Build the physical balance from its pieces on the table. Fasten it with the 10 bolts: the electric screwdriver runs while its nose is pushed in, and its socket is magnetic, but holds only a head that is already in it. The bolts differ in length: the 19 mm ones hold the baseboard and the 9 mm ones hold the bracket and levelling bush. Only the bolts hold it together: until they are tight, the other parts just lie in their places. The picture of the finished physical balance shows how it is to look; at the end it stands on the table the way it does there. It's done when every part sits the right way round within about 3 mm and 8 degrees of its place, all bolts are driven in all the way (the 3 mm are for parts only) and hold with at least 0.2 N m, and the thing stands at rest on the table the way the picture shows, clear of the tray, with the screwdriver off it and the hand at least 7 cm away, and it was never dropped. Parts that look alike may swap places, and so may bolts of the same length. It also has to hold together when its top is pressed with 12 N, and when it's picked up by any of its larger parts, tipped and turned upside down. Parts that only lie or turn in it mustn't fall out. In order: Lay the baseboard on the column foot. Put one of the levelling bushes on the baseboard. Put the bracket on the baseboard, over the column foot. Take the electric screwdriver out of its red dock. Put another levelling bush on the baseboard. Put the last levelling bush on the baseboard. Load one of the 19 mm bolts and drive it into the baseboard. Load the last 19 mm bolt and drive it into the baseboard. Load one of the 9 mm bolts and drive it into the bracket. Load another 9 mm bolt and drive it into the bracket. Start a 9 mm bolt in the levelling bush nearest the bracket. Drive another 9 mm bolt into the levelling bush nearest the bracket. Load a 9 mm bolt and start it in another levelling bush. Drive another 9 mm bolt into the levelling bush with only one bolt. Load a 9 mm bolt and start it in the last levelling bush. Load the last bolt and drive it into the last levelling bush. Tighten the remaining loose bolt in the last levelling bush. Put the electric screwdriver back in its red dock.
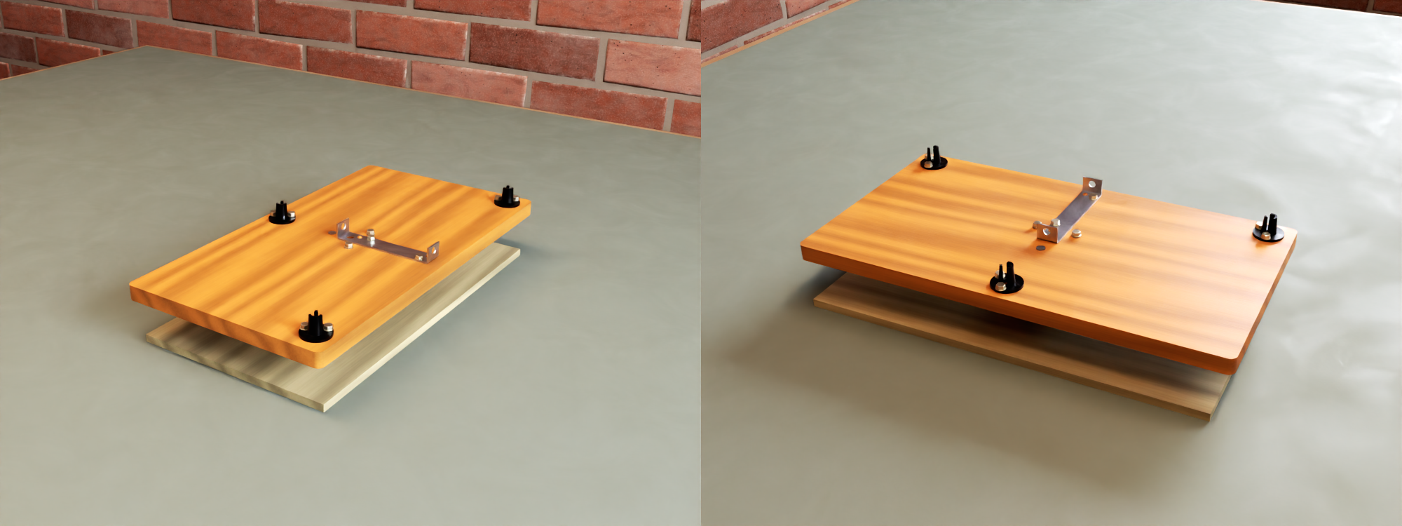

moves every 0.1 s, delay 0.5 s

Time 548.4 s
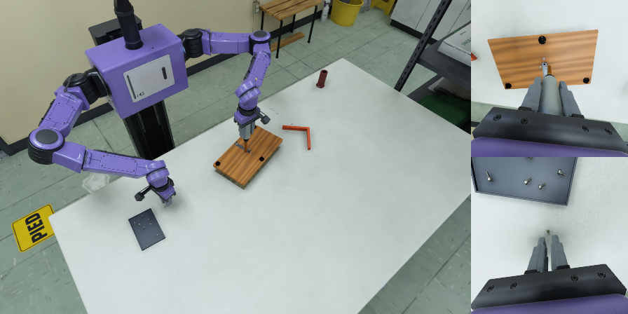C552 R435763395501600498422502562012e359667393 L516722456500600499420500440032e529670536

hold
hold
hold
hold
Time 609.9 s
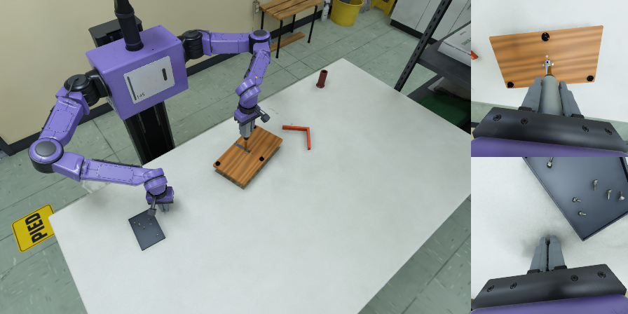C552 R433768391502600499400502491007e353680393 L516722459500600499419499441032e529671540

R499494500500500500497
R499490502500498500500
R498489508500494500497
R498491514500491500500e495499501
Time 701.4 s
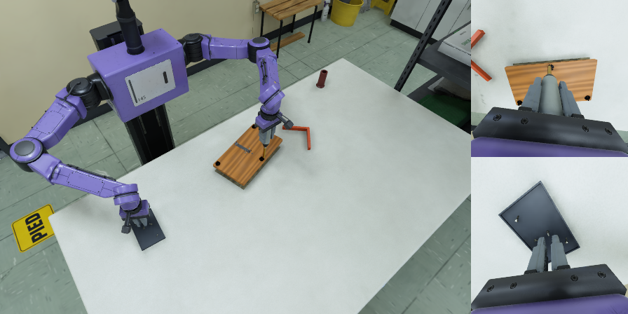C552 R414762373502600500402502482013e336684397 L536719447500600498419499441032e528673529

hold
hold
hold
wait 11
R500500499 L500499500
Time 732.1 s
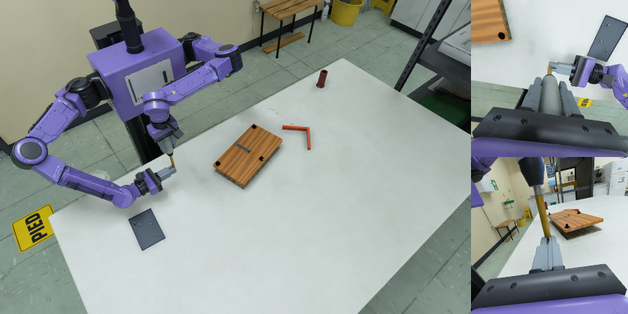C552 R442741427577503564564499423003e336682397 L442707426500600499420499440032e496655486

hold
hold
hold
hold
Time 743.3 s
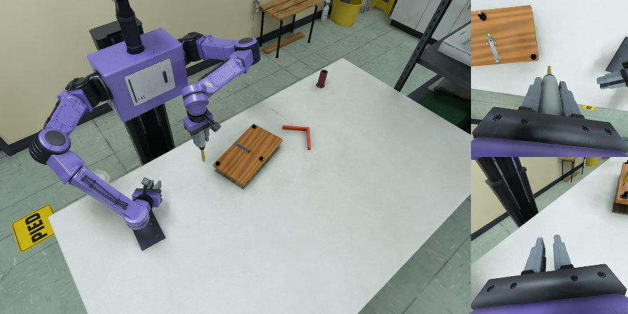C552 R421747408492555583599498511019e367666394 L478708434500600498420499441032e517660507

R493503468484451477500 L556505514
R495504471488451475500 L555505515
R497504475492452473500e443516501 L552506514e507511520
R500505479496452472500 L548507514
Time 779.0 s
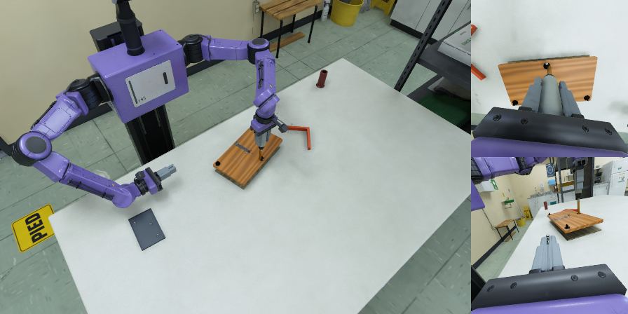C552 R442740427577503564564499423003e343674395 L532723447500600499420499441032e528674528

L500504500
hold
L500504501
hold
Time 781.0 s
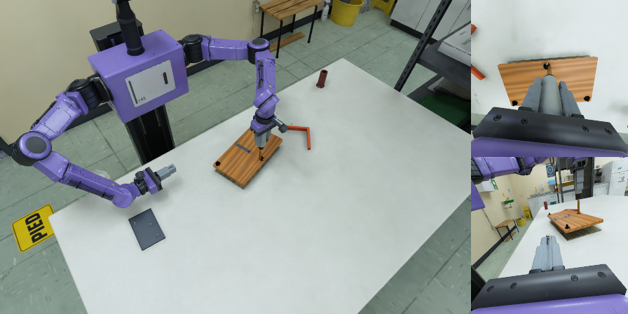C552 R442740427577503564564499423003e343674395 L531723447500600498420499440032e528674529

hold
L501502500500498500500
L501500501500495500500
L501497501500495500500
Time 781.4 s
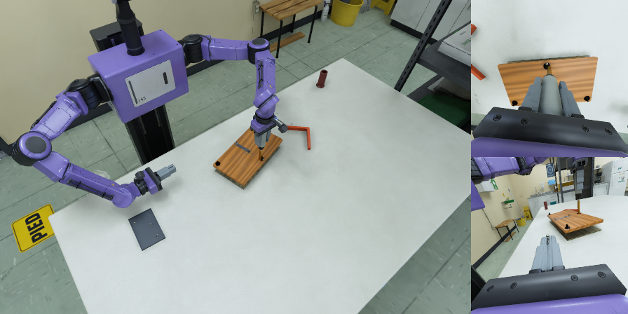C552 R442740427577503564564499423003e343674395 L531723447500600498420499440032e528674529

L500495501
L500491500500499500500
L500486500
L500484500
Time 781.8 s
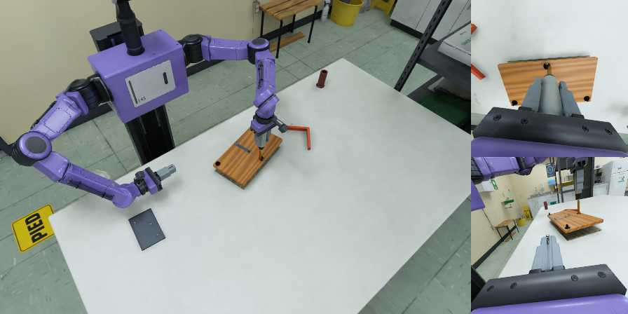C552 R442740427577503564564499423003e343674395 L531723447500600498421499439032e528674529

L500490500
hold
hold
hold
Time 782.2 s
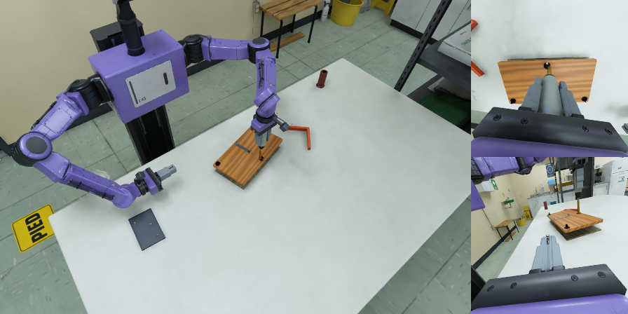C552 R442741427577503564564499423003e343674395 L532721447500600498423499436032e528673529

hold
hold
hold
hold
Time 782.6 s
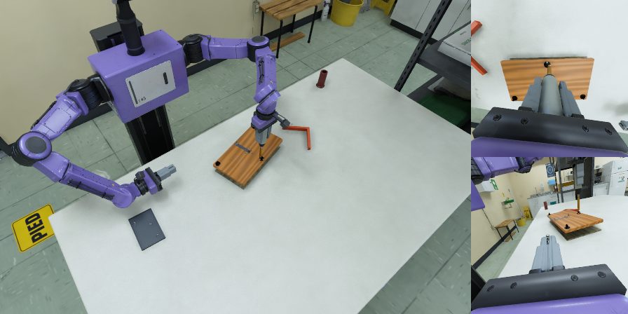C552 R442740427577503564564499423003e343674395 L532718447500600498423499436032e527671528

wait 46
L504498500
L509499499
L510501499
L507505499
L503506500
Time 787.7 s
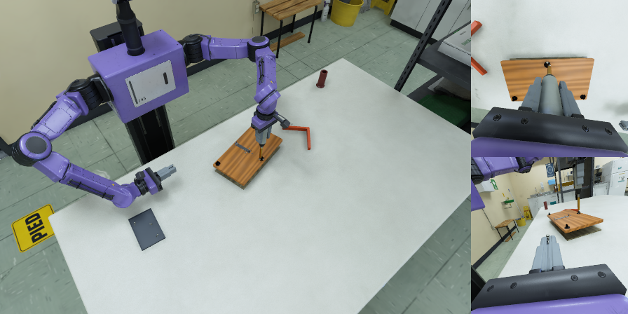C552 R442740427577503564564499423003e343674395 L532718447500600498423499436032e527671528

L500506501
L499505501
L499504501
hold
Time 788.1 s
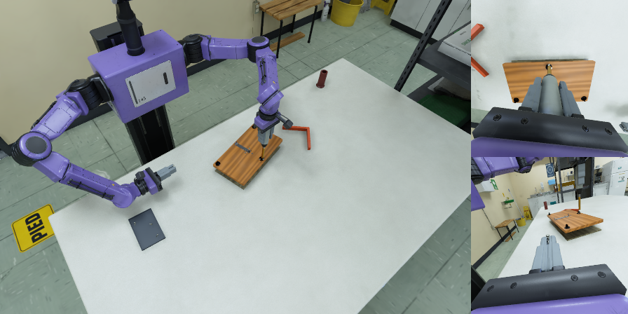C552 R442740427577503564564499423003e343674395 L535719446500600498423499436032e527672528

hold
L500500501
hold
hold
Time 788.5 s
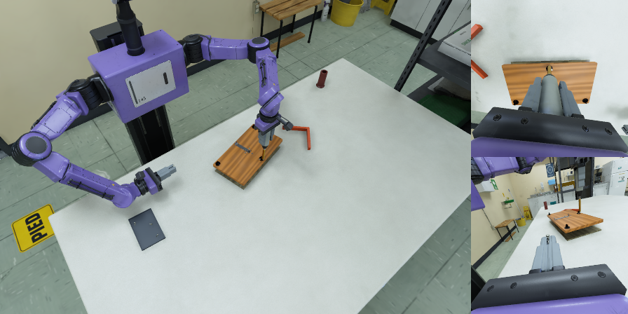C552 R442740427577503564564499423003e343674395 L535721446500600498423499436032e527673528

hold
hold
hold
hold
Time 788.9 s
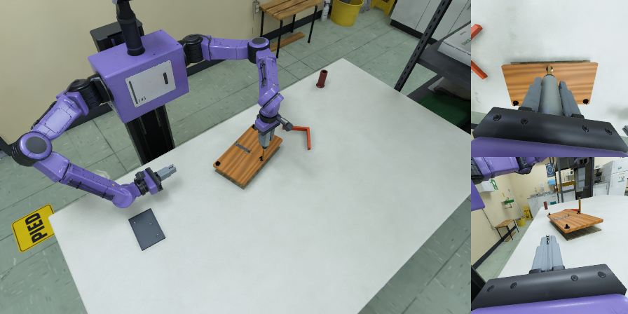C552 R442740427577503564564499423003e343674395 L535722447500600498423499436032e527673529

L499499500
L499503500
L500506500
hold
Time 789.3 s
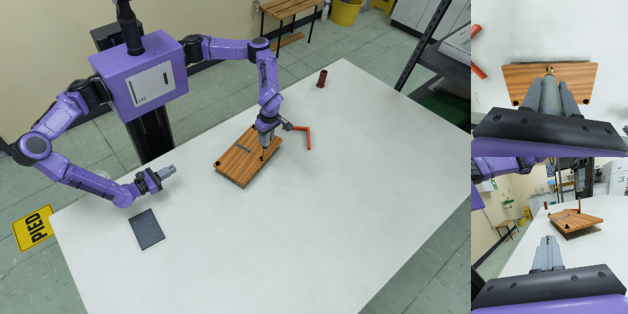C552 R442740427577503564564499423003e343674395 L535722447500600498423499436032e527673529

L500505500
hold
hold
hold
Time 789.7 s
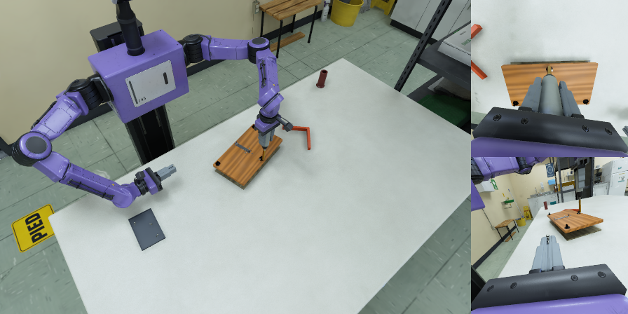C552 R442740427577503564564499423003e343674395 L535722447501600498423499436032e527673528

hold
L500504500
hold
hold
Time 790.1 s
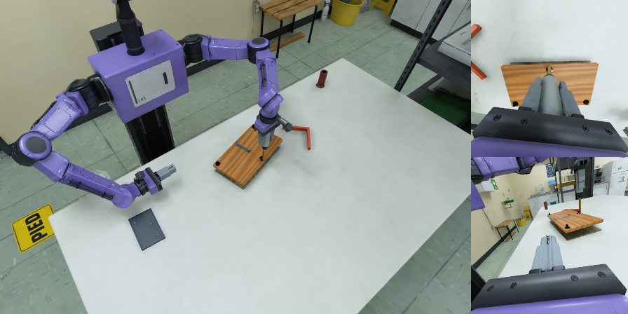C552 R442740427577503564564499423003e343674395 L535723446501600498423499436032e527673528

L500505500
hold
hold
hold
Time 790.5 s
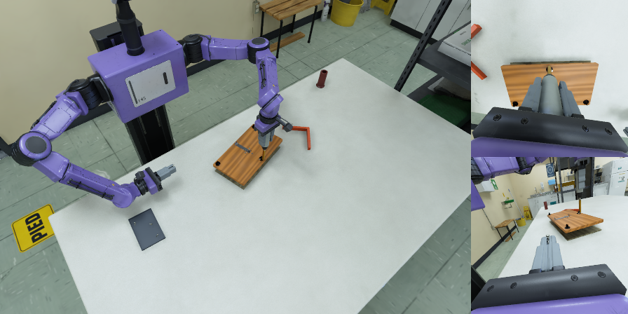C552 R442740427577503564564499423003e343674395 L535723446501600498423499436032e527673528

hold
Le501506500
Re499503500
hold
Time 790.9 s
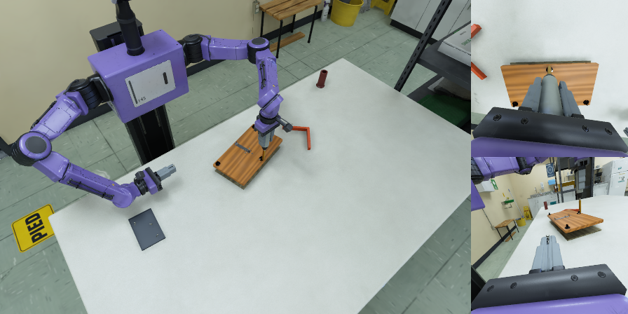C552 R442740427577503564564499423003e343674395 L535723446501600498423499436032e527674528

hold
L500504500
hold
hold
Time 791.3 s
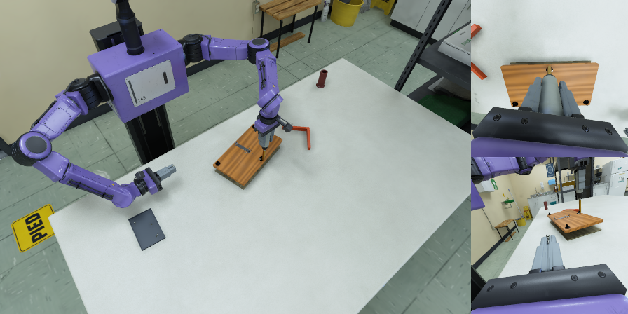C552 R442740427577503564564499423003e343674395 L535723446501600498423500436032e527674528

hold
hold
hold
hold
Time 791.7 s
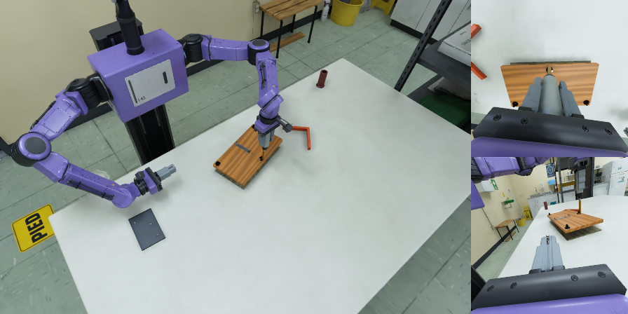C552 R442740427577503564564499423003e343675395 L535723446501600498423499436032e528675528

hold
hold
hold
hold
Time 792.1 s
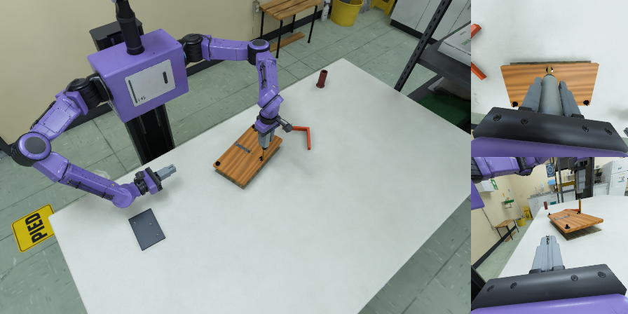C552 R442740427577503564564499423003e342675395 L535723446501600498423499436032e528675528

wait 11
L500503500500498500500
L500501500500495500500
L500497500500495501500
L500495500
L500491500
L499486500500499500500
L499484500
L499490501
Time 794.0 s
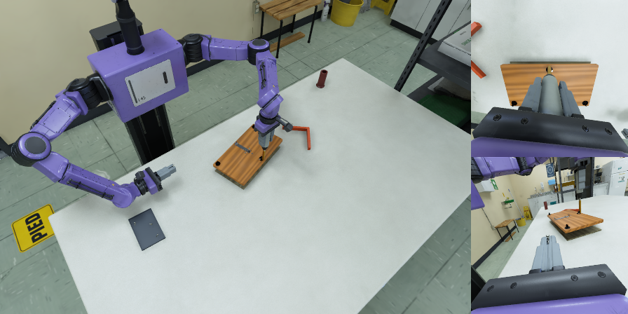C552 R442740427577503564564499423003e342675395 L535723447501600498425499434032e528675528

hold
L500499500
hold
hold
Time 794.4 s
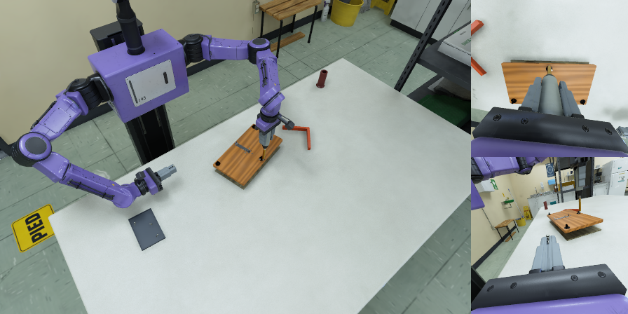C552 R442740427577503564564499423003e342675395 L535720446500600498427499432032e527673528

hold
hold
hold
hold
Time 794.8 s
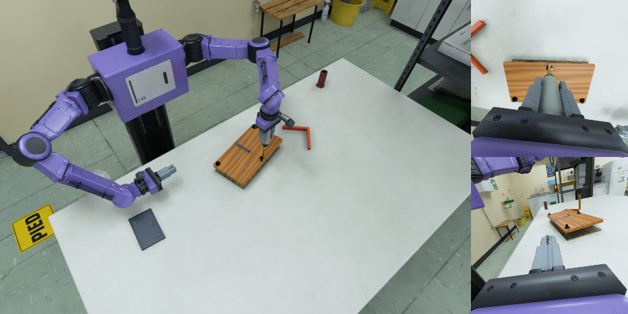C552 R442740427577503564564499423003e342675395 L535718447500600498427499432032e527672528

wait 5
L496496500
L490492499500501500500
L478488496
L465488492500502500500
L454488489
L449488489500502500500
L446488489e493489483
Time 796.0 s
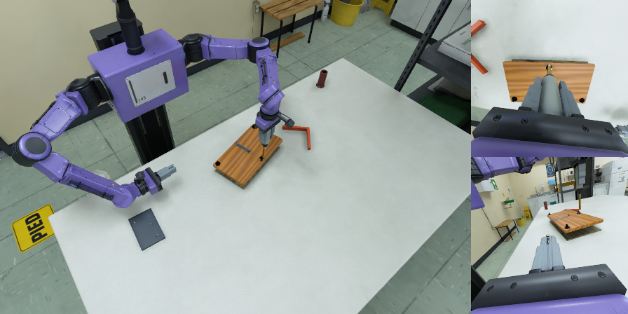C552 R442740427577503564564499423003e342675395 L535718447500600498427499432032e527672528

L445489489500502500500
L445489488
L445489488500502500500
L446490488e487489475
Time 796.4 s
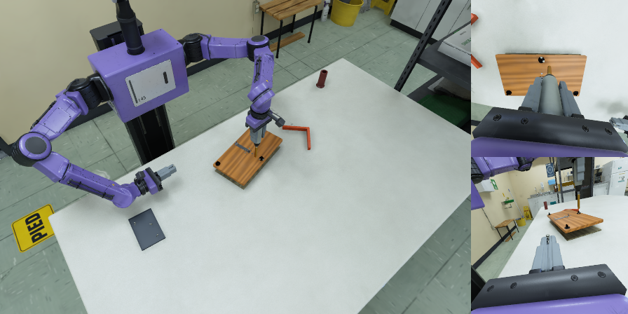C552 R442740427577503564564499423003e343675395 L521714443500600498425499433032e526668524

L446490489500502501500
L447489489500502501500
L446488490
L446487490500502500500e479486473
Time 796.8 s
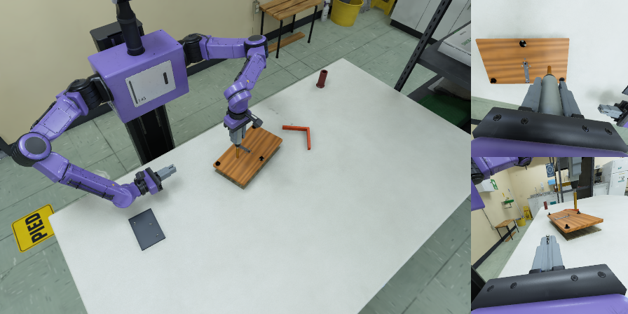C552 R442740427577503564564499423003e342675395 L504711440501600498424499435032e523664519

L444487490
L444487489500502500500
L444488489
L447488490499502500500e470490474
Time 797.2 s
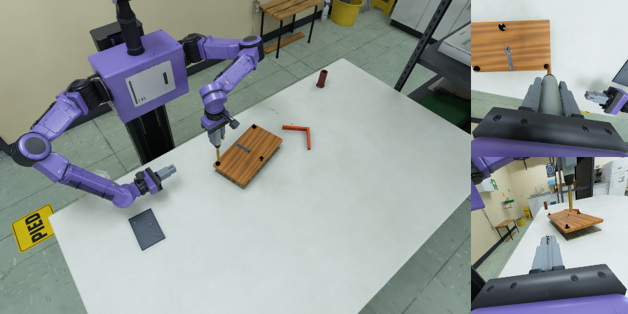C552 R442740427577503564564499423003e342675395 L484707435500600498423499437032e518660509

L451488490
L459490492
L469493494
L481496497500501501500
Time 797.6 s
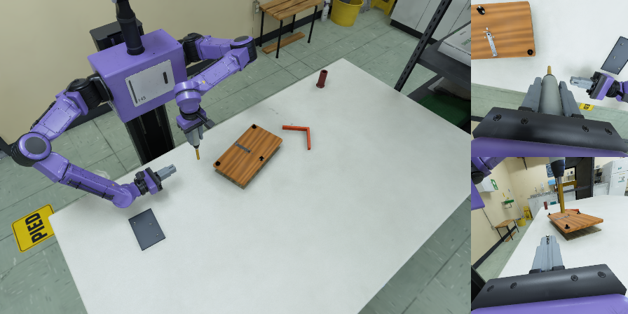C552 R442740427577503564564499423003e342675395 L462702431500600499421500438032e506652496

hold
hold
hold
hold
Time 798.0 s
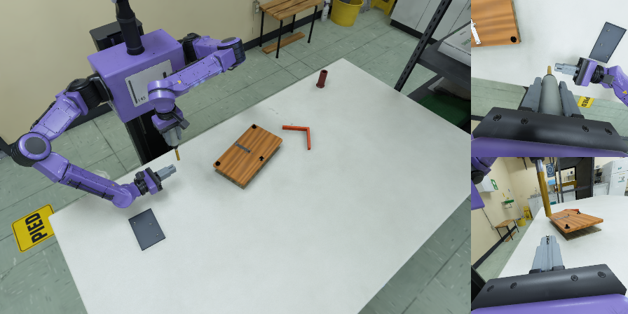C552 R442740427577503564564499423003e342675395 L446699428501600498420500440032e498650490

hold
hold
hold
hold
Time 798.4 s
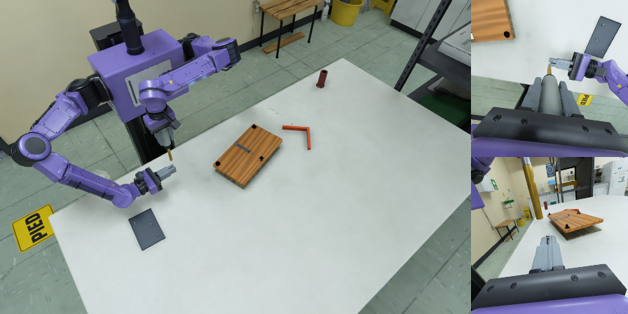C552 R442740427577503564564499423003e342675395 L441698427500600498420499440032e494649488

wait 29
L500502500
L500509498
L501515497
L501515497
L501512498
L500509499
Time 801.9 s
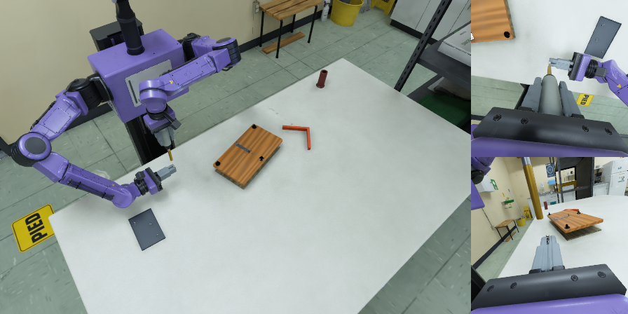C552 R442740427577503564564499423003e342675395 L441698427500600498420499440032e495649488

L500507500e502507498
L500507501
L501506501
L501506500
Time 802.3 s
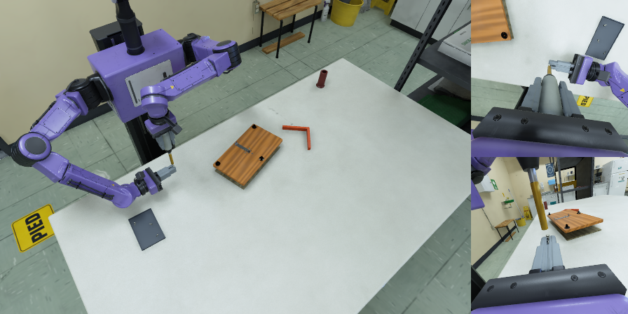C552 R442740427577503564564499423003e342675395 L442704426500600498420499440032e495652487

L501506501
hold
hold
L501503500
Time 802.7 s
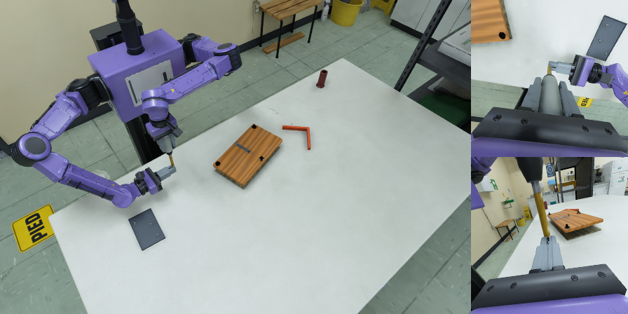C552 R442741427577503564564499423003e343675395 L442706426500600498420499440032e496654487

hold
L501502501500500500500
hold
L500502502
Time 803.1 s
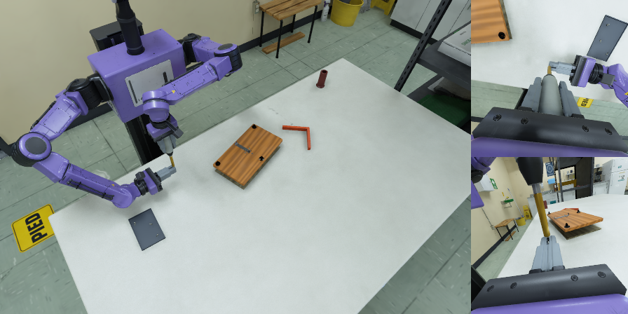C552 R442741427577504564564499423003e343675395 L442707426500600498420499440032e496654487

L499502501
R500498500501499499500
hold
L500502500
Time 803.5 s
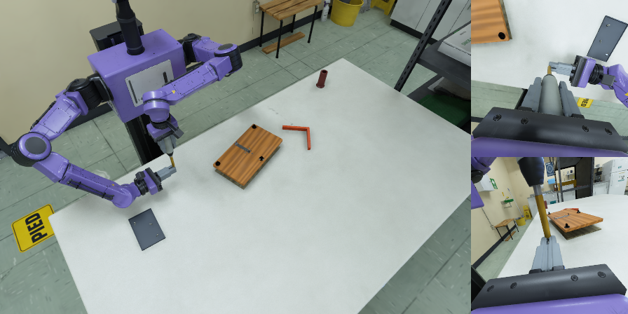C552 R442741427577504564564499423003e343675395 L442707426500600498420499440032e496654487

hold
L500501500
R500498501 L500499500
L500498500
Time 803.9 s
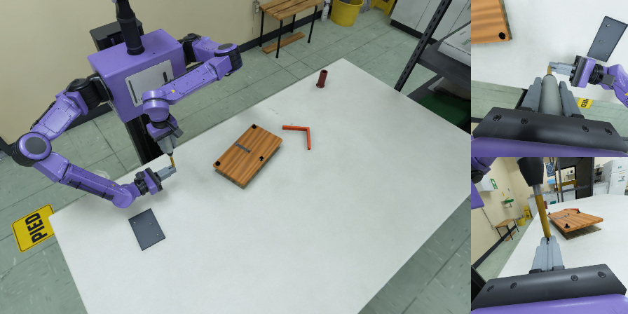C552 R442741427577503564564499423003e343675395 L442707426500600498420499440032e496654487

hold
hold
hold
hold
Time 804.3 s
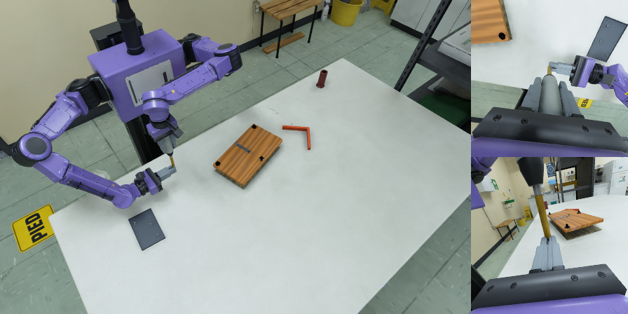C552 R442741427577503564564499423003e343675395 L442707426500600498420499440032e496654487

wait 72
R500499500500500500507
hold
hold
hold
hold
hold
hold
hold
hold
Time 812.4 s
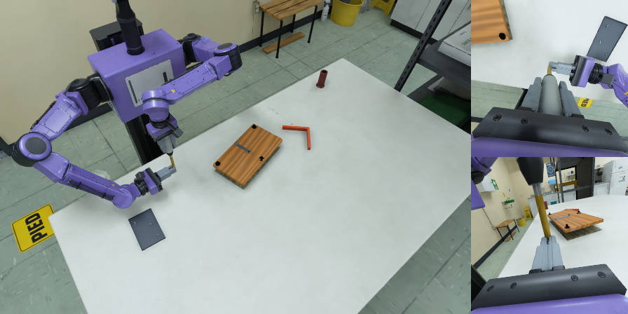C552 R442741427577503564564499423003e343675395 L442706426500600498420499440032e496654487

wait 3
R498500499 L501497501
R492500494 L502491502
R486502487499500501503 L505487505
R484504478495500505500 L514489513
R486506472491499511500 L525495522e525500521
R491507469487498516500 L536501531
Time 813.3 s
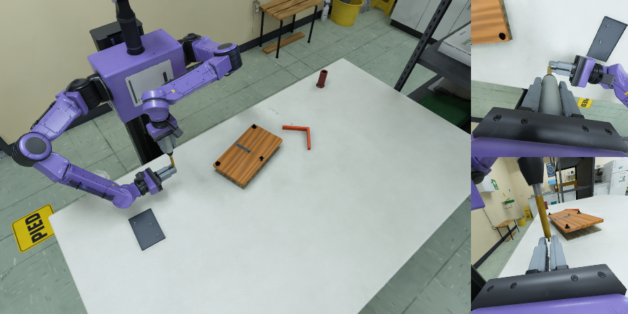C552 R442740427577503564564499423010e343675395 L442706426500600498420499440032e496654487

R495507468484498520500 L543504536
R497507467482498521500 L545504538e537507541
R496506466482498521500 L545504537
R495506465482497521500 L544505536
